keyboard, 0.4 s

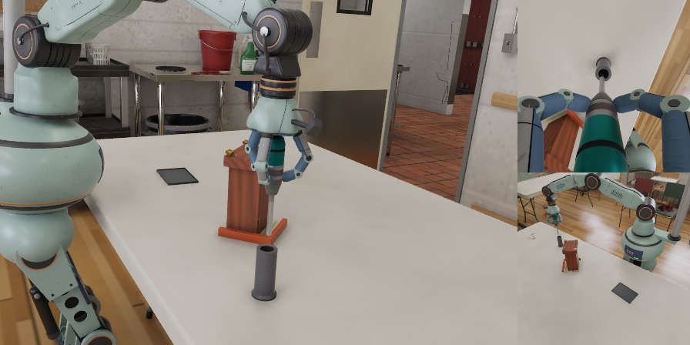R 37 268 826, -1 100 2, -99 -1 -17, 28, tips 0 -25 133, 20 9 131, -18 8 131. Base. Camera 494, 2 29 96, 100 -6 0

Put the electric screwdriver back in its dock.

> a1 f22 s1 x15
